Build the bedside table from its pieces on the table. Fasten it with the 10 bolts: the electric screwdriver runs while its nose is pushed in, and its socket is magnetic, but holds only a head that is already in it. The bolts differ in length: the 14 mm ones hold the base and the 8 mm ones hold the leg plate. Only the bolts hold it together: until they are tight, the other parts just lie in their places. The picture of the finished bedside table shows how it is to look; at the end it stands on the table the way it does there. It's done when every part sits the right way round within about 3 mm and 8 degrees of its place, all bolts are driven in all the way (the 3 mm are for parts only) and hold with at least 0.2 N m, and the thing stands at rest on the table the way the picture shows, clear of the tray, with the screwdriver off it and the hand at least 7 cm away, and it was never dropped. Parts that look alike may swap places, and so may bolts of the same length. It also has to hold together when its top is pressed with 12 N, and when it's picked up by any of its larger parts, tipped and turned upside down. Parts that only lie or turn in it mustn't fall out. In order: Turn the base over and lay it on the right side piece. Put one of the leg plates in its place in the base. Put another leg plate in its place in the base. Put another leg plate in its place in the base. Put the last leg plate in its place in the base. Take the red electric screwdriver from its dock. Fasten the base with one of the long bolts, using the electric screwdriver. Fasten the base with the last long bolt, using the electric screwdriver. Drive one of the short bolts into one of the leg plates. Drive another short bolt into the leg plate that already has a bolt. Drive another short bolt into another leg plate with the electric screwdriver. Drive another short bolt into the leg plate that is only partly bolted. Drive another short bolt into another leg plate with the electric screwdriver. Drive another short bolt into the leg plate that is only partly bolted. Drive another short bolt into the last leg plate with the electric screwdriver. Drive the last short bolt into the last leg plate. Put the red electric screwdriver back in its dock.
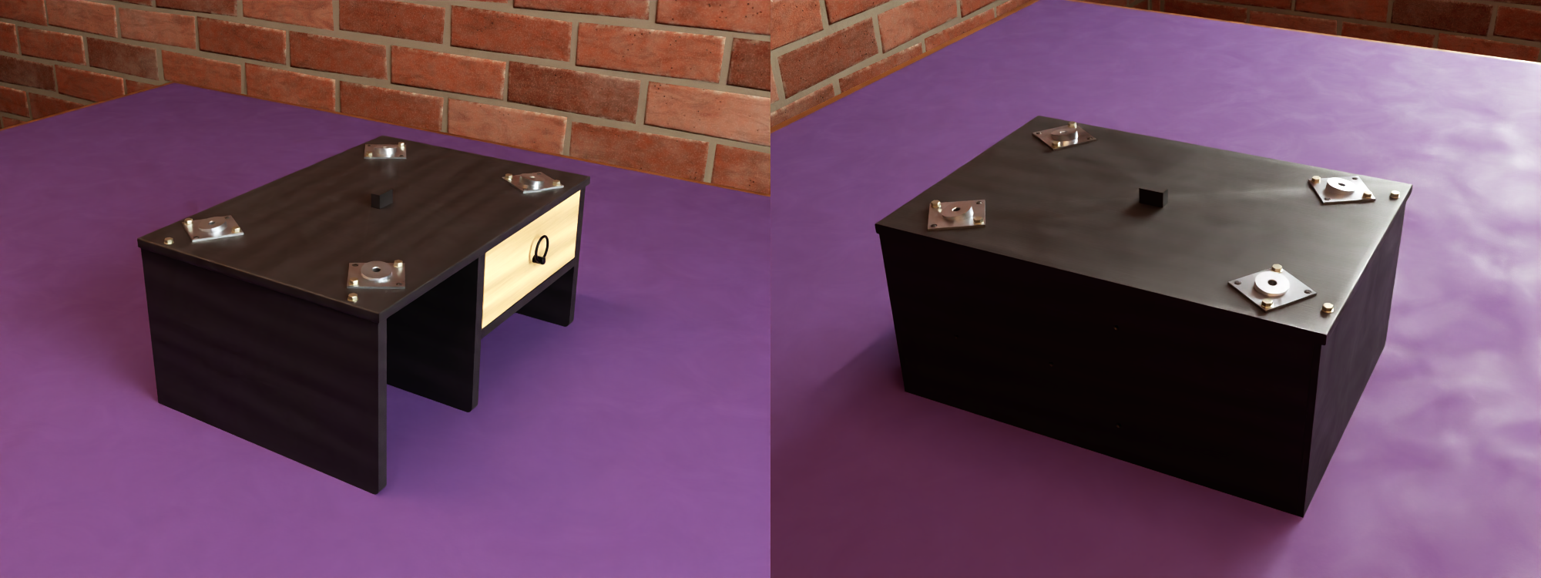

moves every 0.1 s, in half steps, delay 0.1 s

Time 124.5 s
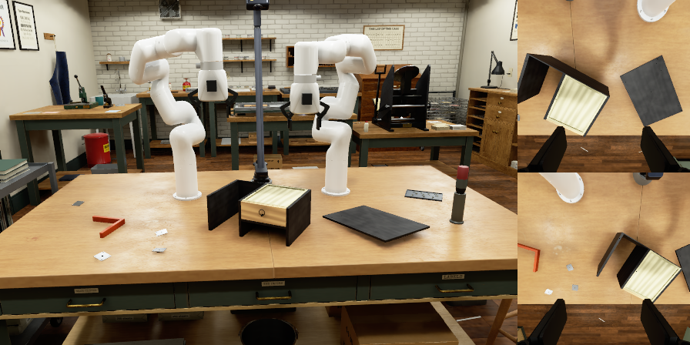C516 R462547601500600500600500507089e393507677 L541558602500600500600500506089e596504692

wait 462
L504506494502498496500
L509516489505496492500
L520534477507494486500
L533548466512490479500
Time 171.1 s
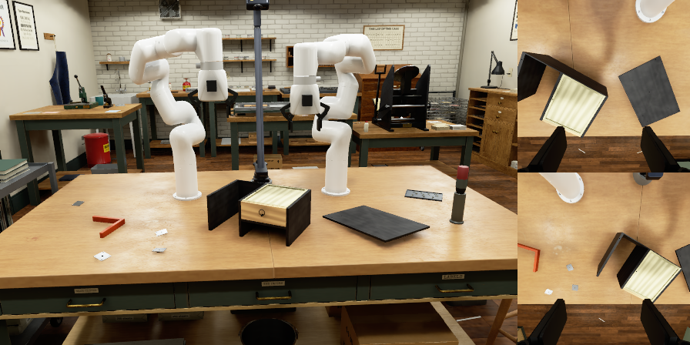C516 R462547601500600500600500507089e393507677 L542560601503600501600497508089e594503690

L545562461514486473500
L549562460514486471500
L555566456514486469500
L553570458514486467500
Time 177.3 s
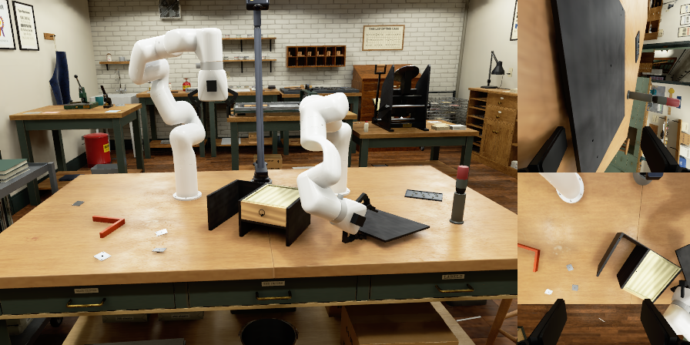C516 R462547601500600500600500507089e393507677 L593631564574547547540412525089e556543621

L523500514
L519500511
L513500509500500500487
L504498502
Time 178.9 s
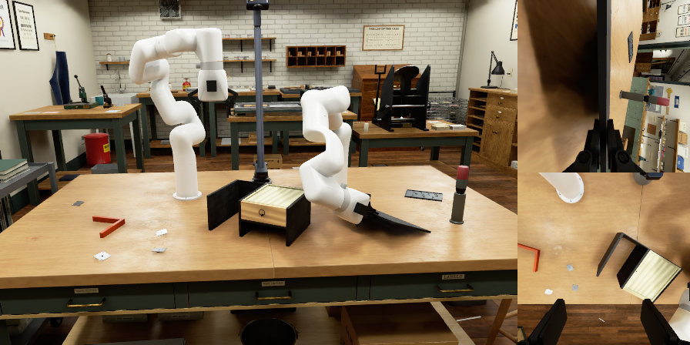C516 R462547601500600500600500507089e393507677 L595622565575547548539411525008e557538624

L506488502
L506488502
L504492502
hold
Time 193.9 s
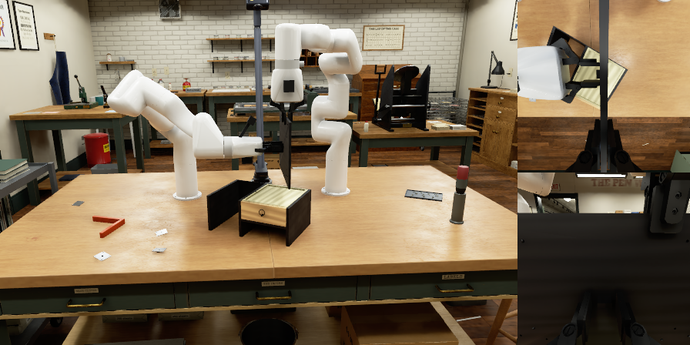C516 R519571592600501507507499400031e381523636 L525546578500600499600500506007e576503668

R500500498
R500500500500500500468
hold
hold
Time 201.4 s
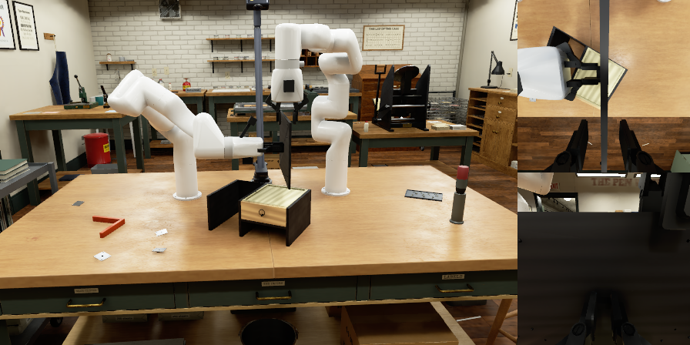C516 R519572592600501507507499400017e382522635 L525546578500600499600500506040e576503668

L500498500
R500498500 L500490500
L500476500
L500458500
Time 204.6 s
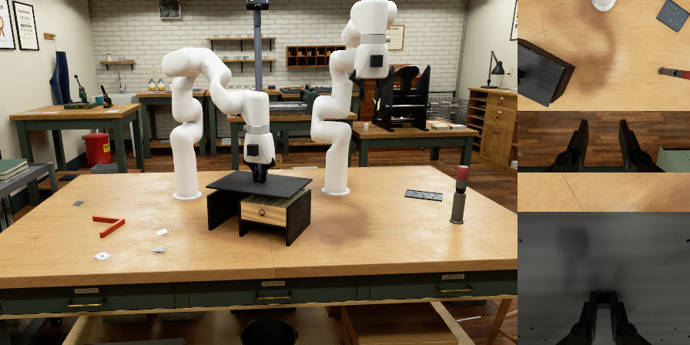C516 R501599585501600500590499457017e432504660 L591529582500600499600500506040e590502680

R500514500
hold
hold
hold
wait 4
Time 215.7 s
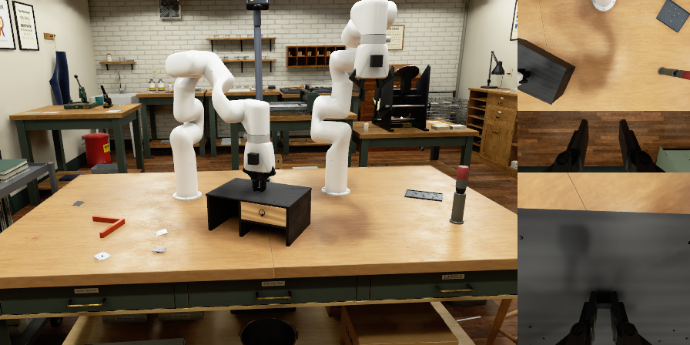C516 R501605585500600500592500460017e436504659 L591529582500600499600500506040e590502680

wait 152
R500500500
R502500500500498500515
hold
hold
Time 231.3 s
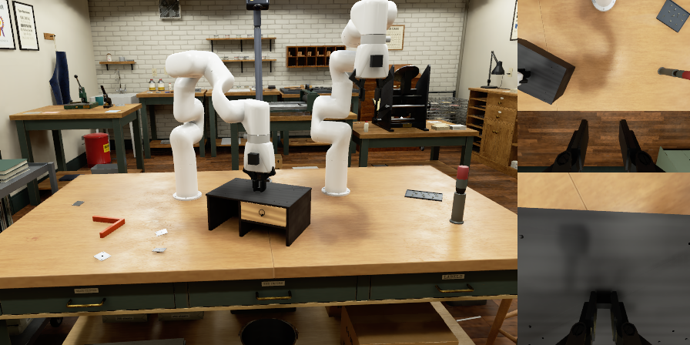C516 R501605585500600500592500461021e436504659 L591529582500600499600500506040e590502680

hold
hold
hold
R500496500
R500488500
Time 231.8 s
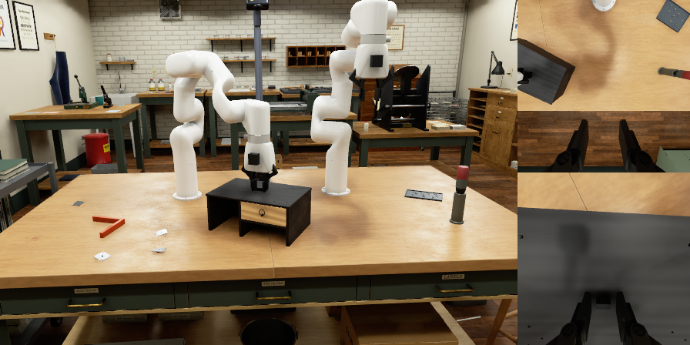C516 R501605585500600500592500462033e436504659 L591529582500600499600500506040e590502680

R498474500500502500515
R490458499500506500500
R478446496500512500500
R456444493500522500500
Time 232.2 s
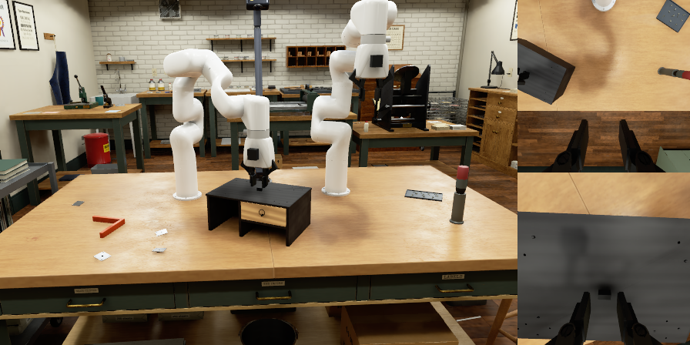C516 R500598585500600500591500459044e430503660 L591529582500600499600500506040e590502680

R434448491500532500500
R417458490502542500500
R409468489502546500500e431498513
R401480485500550502500
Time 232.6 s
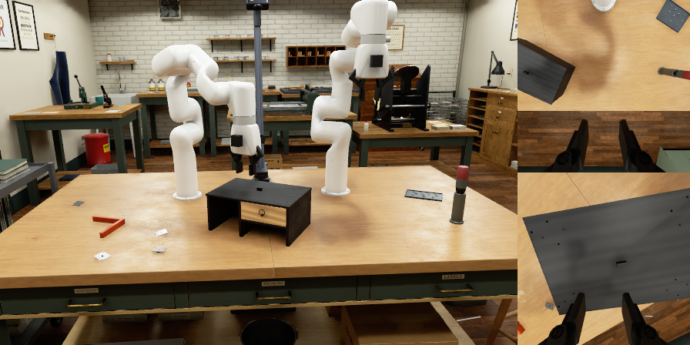C516 R487589583501600500580500440048e420502663 L591529582500600499600500506040e590502680

R401496485500550502500
R397508486502552500500
R399516486502550500500
R401530489500550502500
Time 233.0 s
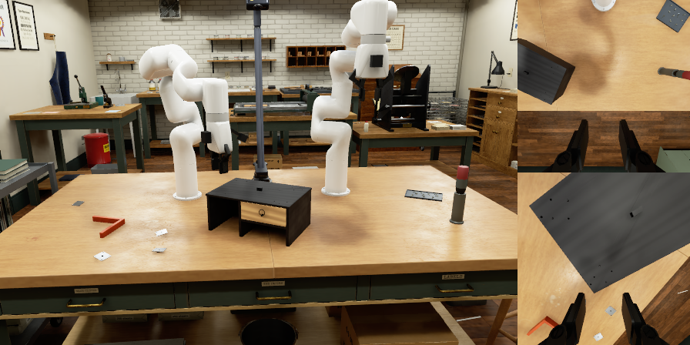C516 R465587579501600500551500414048e407503667 L591529582500600499600500506040e590502680

R407540487500546502500
R409548489500546500500
R411554489500544500500
R417558490500542500500
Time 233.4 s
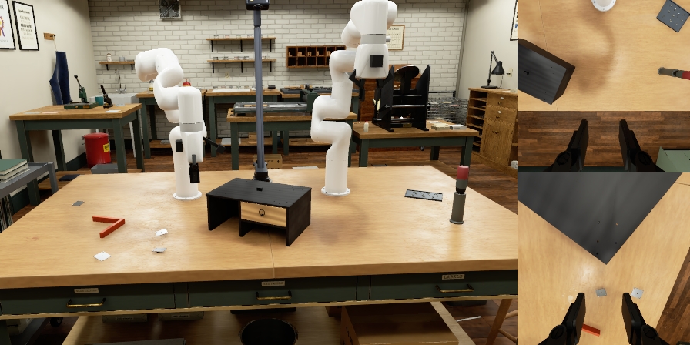C516 R444595577500600500517500401048e403504671 L591529582500600499600500506040e590502680

R423564490500540500500
R427568488498536500500
R434574491498532502500
R442576492498530502500
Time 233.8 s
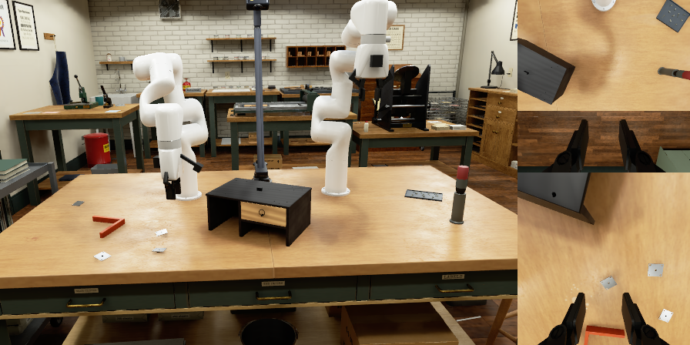C516 R426609575501600501486501401048e407503669 L591529582500600499600500506040e590502680

R454572493500524500500
R470562494500516500500
R484548495498508500500
R494530498
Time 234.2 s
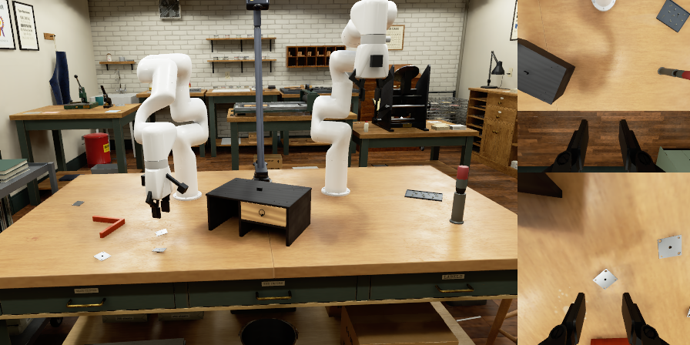C516 R416626573501600501467501406048e420503656 L591529582500600499600500506040e590502680

R498516500
R502506498498500502500
R500502500
hold
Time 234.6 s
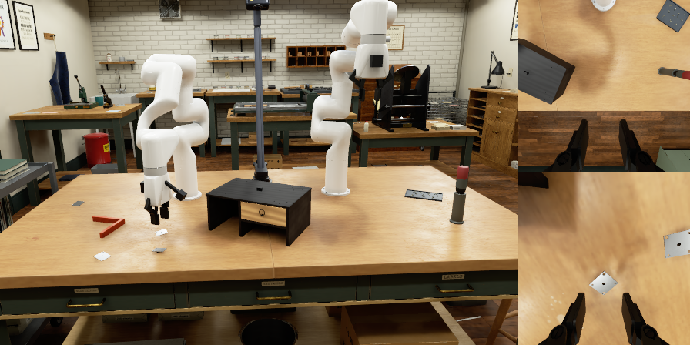C516 R415629573500600500466500406048e422503655 L591529582500600499600500506040e590502680

hold
hold
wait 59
R500502500500498500500
R502504500500490504500
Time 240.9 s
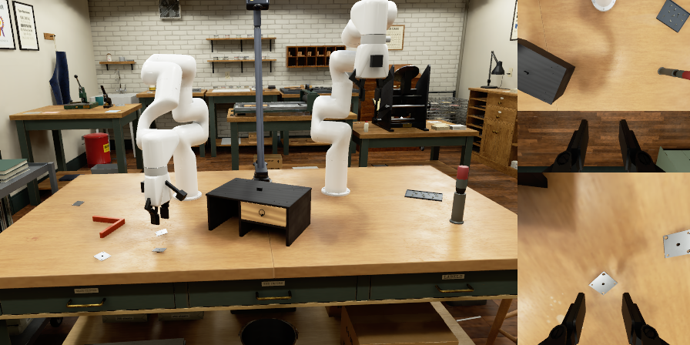C516 R415629573500600500467500406048e422503655 L591529582500600499600500506040e590502680

R504506502497478510500
R506508502495464516500
R504512502495454520500
R506516504496446524500
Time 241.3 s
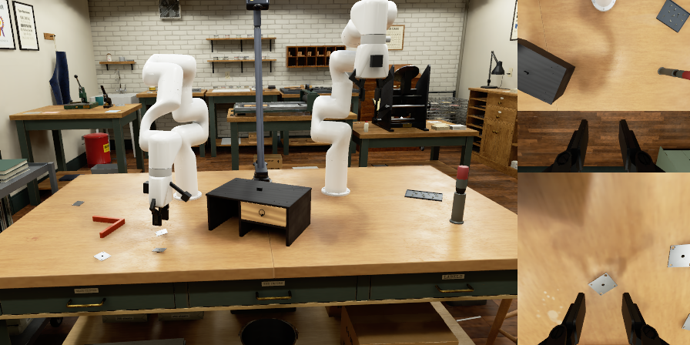C516 R416630573492600497487496401048e422503655 L591529582500600499600500506040e590502680

R506516504498444526500
R508516505500446528500
R504514500502456524500e529504490
R502516502503466518500
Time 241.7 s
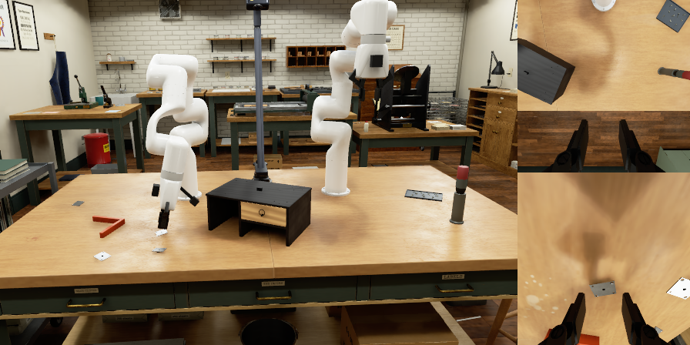C516 R417634574475596489529496404048e424504654 L591529582500600499600500506040e590502680

R498514500501478512500
R496516500
R496514498500498502500
R494510498
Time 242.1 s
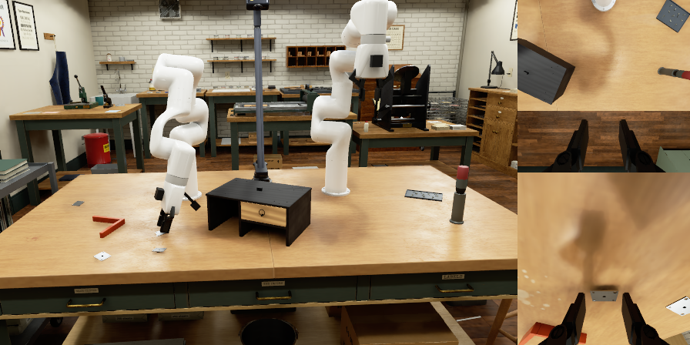C516 R417637574469594487541500409048e430505652 L591529582500600499600500506040e590502680

R498506498500500500460
R500502498500500500460
R500500500500500500460
R500500500500500500461
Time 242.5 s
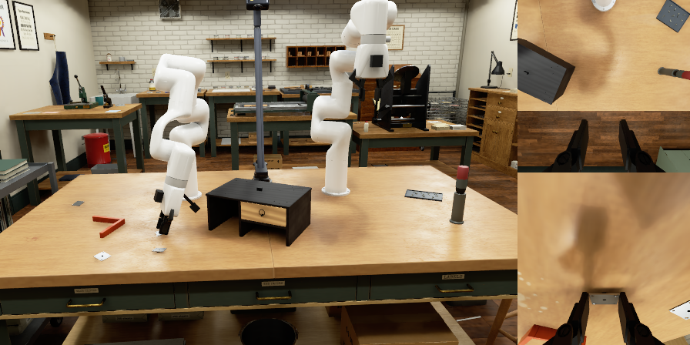C516 R417638573469594487542501409037e432506650 L591529582500600499600500506040e590502680

hold
hold
hold
hold
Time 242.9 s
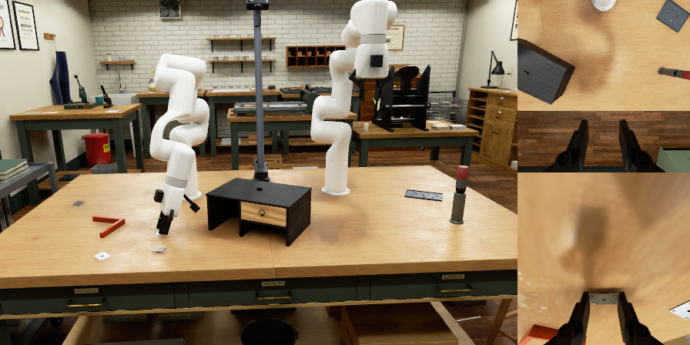C516 R417638574469594487542501409036e432506650 L591529582500600499600500506040e590502680

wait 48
L500500500500500500490
R500494500 L494504502500496504500
R500484500 L484508503501488508500
R508468501500500496500 L469518506503478516500
R518452499501502490500 L451532508502468526500e520502526
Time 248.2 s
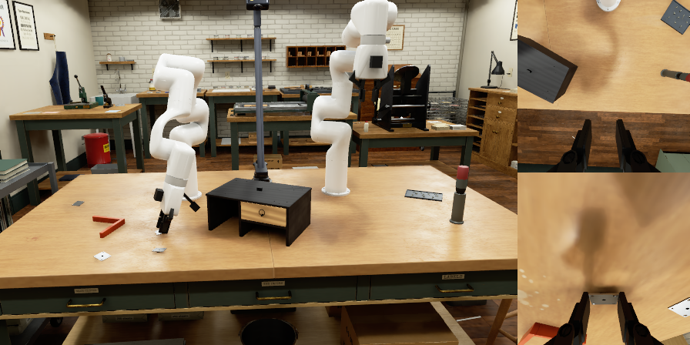C516 R416637574469594486542501409036e430505651 L590529582497600500599503511029e590502680

R532438502501504482500 L441538510503460534500
R544428507502504474500 L433538511505458538500
R553426510502506468500e387508560 L431538511509456541500
R559424510503506464500 L429538511513456541500
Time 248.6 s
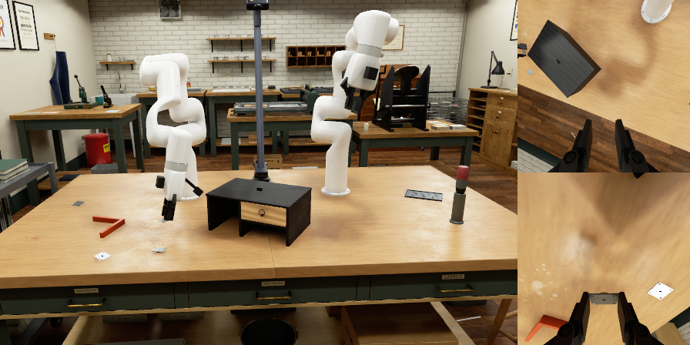C516 R423624574482597487540495408036e411503663 L577537584474597499589524538030e594503687

R565422511505506460500 L427542511517456541500
R565424511507506458500 L429538511519458542500
R571424511507508456500 L431538511523460544500
R573428515507506458500 L429538513525462542500
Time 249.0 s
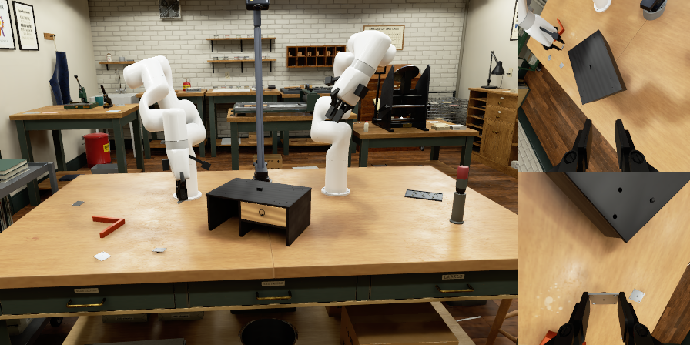C516 R437607576509599489532487406036e391508673 L562546587447585498562540567030e597504693

R577428518507506456500 L427538513527464542500
R575432520509506455500 L429536509529466542500
R579432522512506453500 L429538511533468543500
R581432522512506453500e445540490 L431536511535470543500
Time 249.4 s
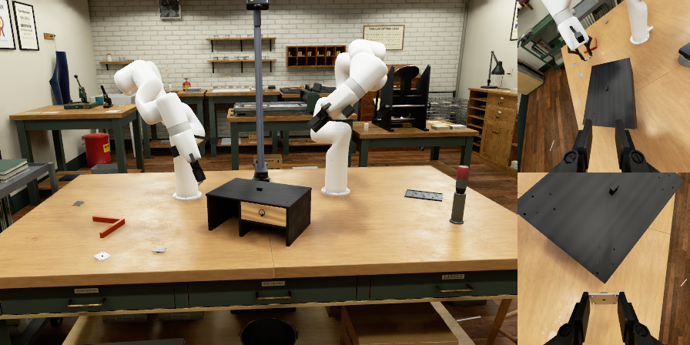C516 R452592580540592493523483404036e379514676 L546554589425566496528538588030e599505697

R583434522512506451500 L431536511537474543500
R581440520514506451500 L433540511539478543500
R583444518516504449500 L439536511533482539500
R583450518516502449500 L445532510528486530500
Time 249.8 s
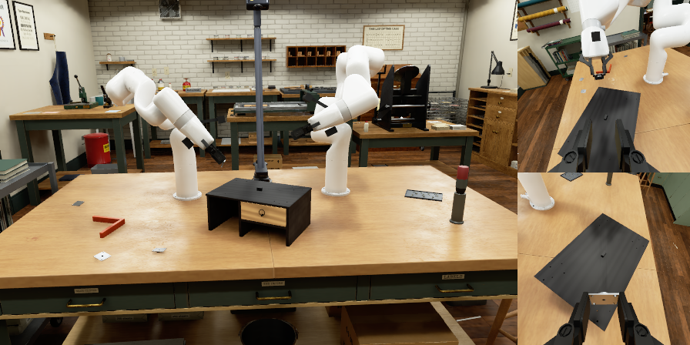C516 R470578585569572499513486402036e368522673 L531561591409541495502515599030e599505695

R585456518518502447500 L451524506519490519500
R585460518518502447500 L460518501509496511500
R579474516515502457500 L472510498
R567488511510502469500 L484506499
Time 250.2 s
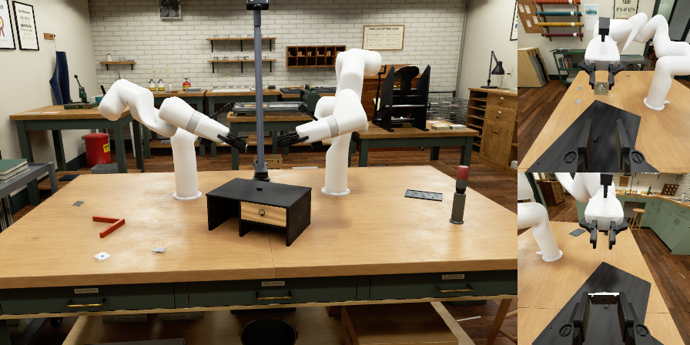C516 R491567590593537506508497400036e359537654 L520567592404526494494500600030e597503688

R556498508505502480500 L492502499500498500500
R542504503
R528506502500502498500
R518506501
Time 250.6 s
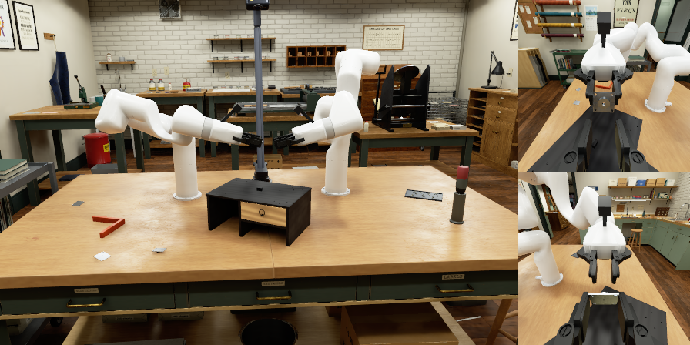C516 R501566591596526507507500400036e359541645 L518568592404526494493500600030e597503688

R510504501
hold
hold
hold
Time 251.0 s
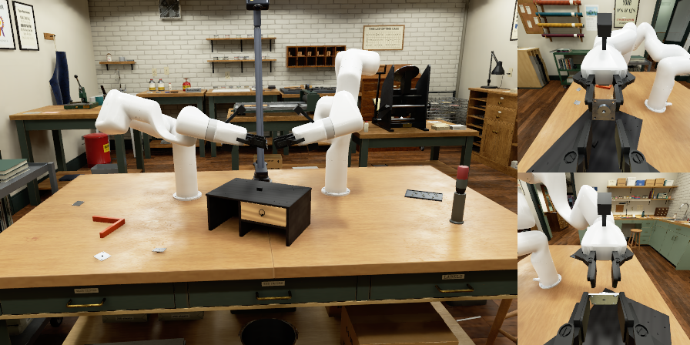C516 R504567591596526507507500400036e360541642 L518567592404526493493500600030e597503688

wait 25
L496502500
L492502499498500500500
L482504499496502500500
L474504498
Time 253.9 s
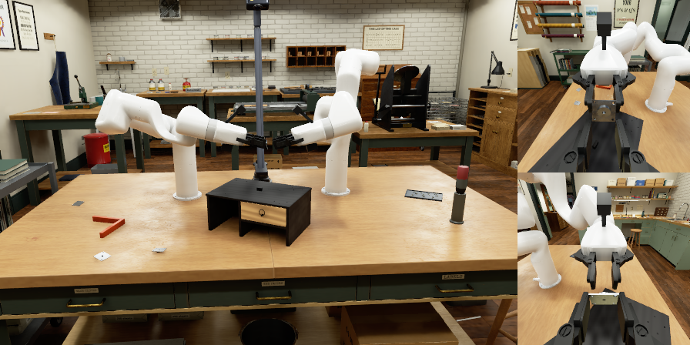C516 R503567591596526507507500400036e360541642 L517568592404526493493501600030e597503688

L474506500498502500500
L482504499
L486504499498500500500
L492502499
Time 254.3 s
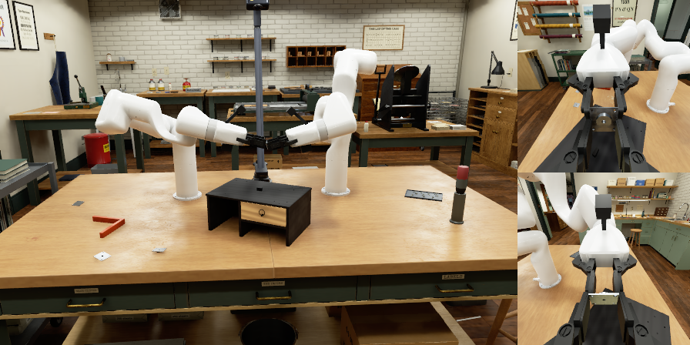C516 R503567591596526507507500400036e360541642 L512569592404526494495502600030e595503686

L496500500
hold
hold
L498500500500500500490
L500500500500500500490
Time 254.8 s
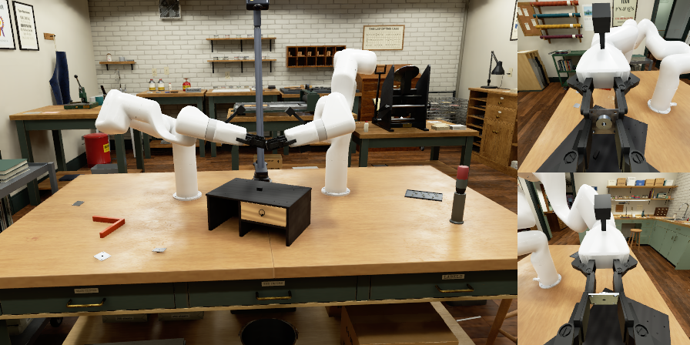C516 R503567591596526506507500400036e360541642 L511569592404526494494503600030e594503685

L500500500500500500490
L498500500500500500473
hold
hold
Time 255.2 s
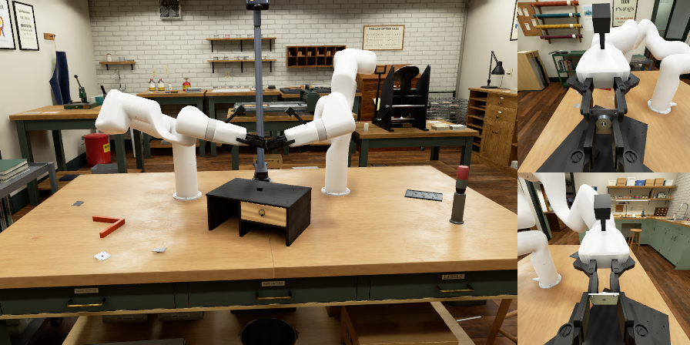C516 R503567591596526506507500400036e360541642 L511569592404526494494503600020e594503685

hold
hold
hold
hold
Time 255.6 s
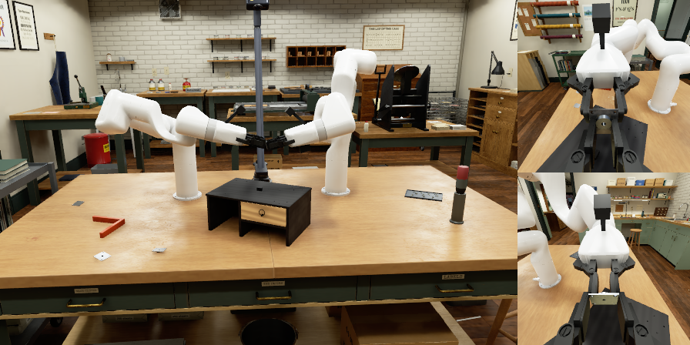C516 R503567591596526506507500400036e360541642 L511569592404526494494503600019e594503685

hold
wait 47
R502500502500500500515
hold
hold
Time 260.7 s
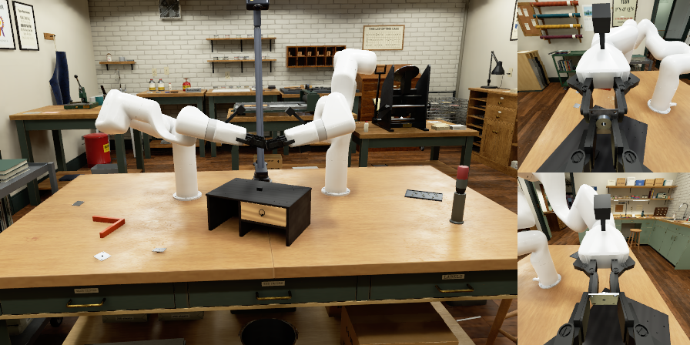C516 R503567591596526506506500400039e360541642 L511569592404526494494503600019e594503685

L500500500
R498502498 L502500500
R490502497 L508498501
R480504497 L518496501
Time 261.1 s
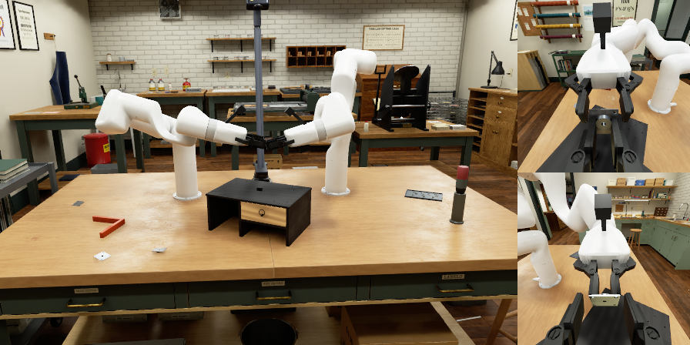C516 R503567591596526506507500400052e360541642 L511569592404526494494503600019e594503685

R466510493502500502500 L528500500501500492500
R453520490504500506496 L534508501503500482500
R440530477507502513500 L534518501505500466500
R432542469512504523500 L532532500508500452500
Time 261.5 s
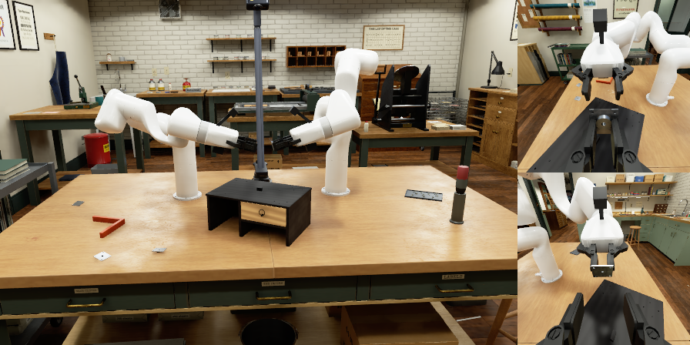C516 R493571589595530506505503400047e357540651 L518571592408539494494502600019e596503689

R427550456518508531500 L530540498508498444500
R428554448521510538500 L531544494506496440500
R428556446521512540500 L529544494507496438500
R428556448519514542500 L530544496507496438500
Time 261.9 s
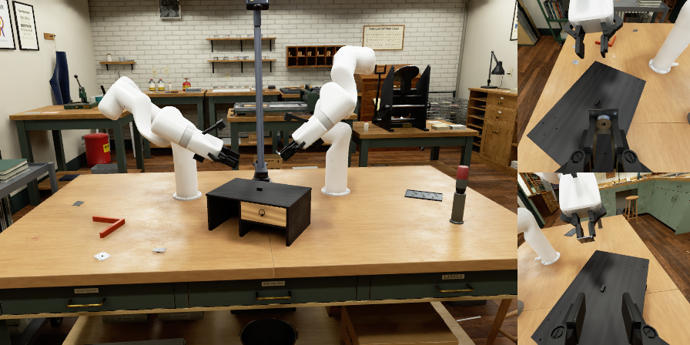C516 R479581580586550505497516401048e363530658 L524579592429570495492499600019e595503691

R428556448519516542500 L530544496507496438500
R429556451517518541500 L532544496507496438500
R430556449517520539500 L530544498507496438500
R428556446515520541500 L528544496504496440500
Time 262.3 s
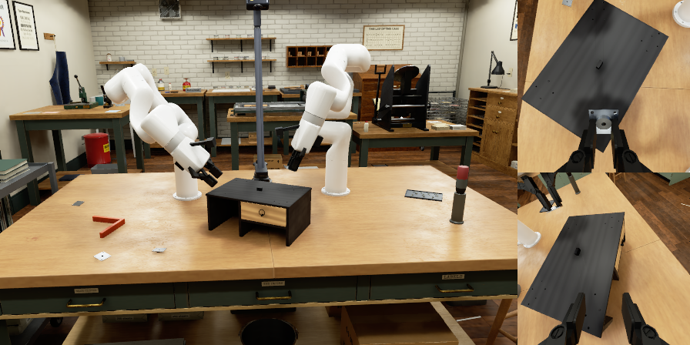C516 R463594569568573504477526406048e377516658 L531588591467595498488498599019e589502688

R428556448513520541500 L522540498504496452500
R428556448511522541500 L518534499503498466500
R424556446507526541500 L512526501501500480500
R428554446505526540500 L504516500501500492500
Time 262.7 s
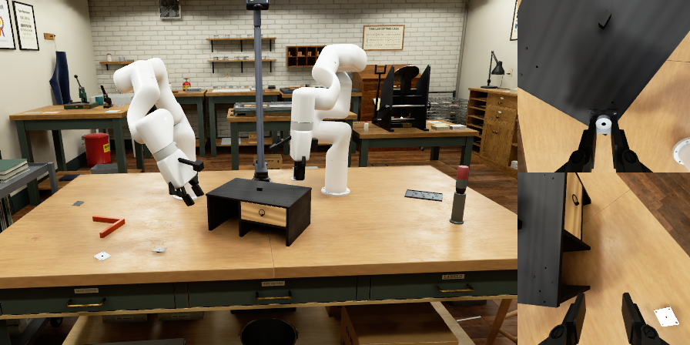C516 R444608556541591502451524416048e396509648 L536597590499600500486500599019e583502681

R430554447505524540500
R426556446503526540500
R431554453501524536500
R443552458500522532500
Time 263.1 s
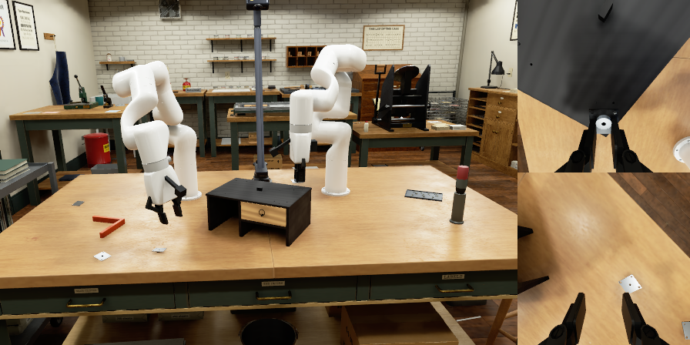C516 R430618545517599501433512427048e398512639 L536598590500600500486500599019e583502680

R458548471498516526500
R477542486499508516500
R492532495499504508500
R498522500
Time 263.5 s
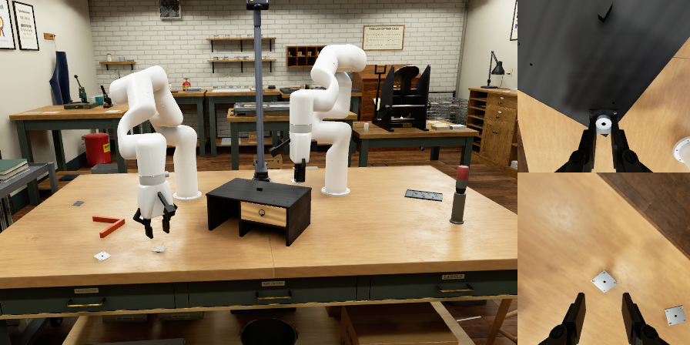C516 R422627540501600500425501434048e398517631 L536598590500600500486500599019e583502680

R504510500
R504504500
hold
hold
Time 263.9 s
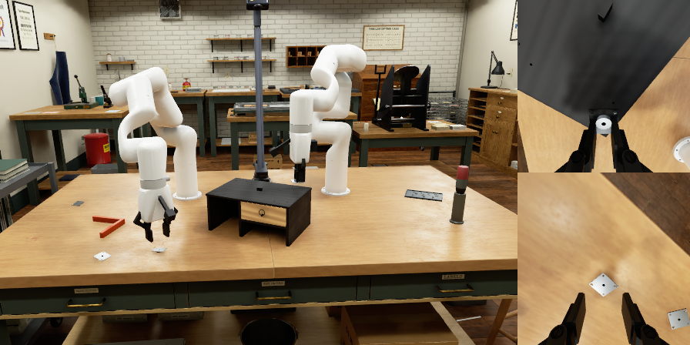C516 R422629540500600500425500434048e398518630 L536598590500600500486500599019e583502680

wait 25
L500500500500500498500
L500504500502500498500
L500510500502500498500
L500520500504500498500
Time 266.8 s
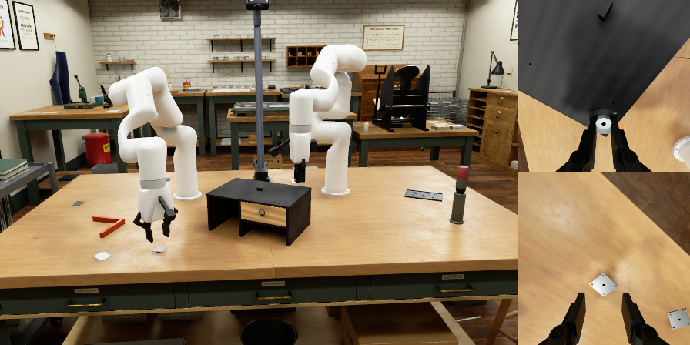C516 R422629540500600500425500434048e398518630 L536598590501600501486499599019e582502679

L500526502504500496500
L500524502
L500516500
L500510500
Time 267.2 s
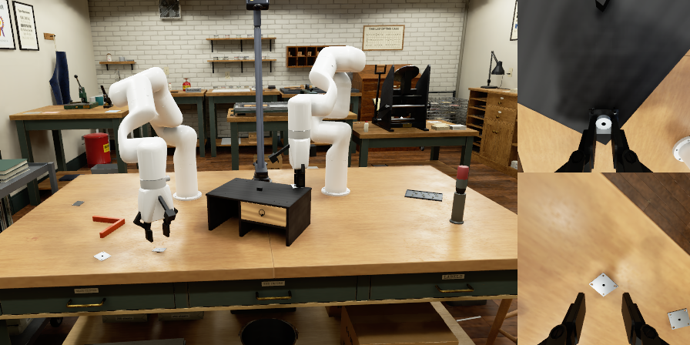C516 R422629540500600500425500434048e398518630 L536603590503600503486497599019e581502676

L500504498500500500500
hold
L500502498
hold
L500502500
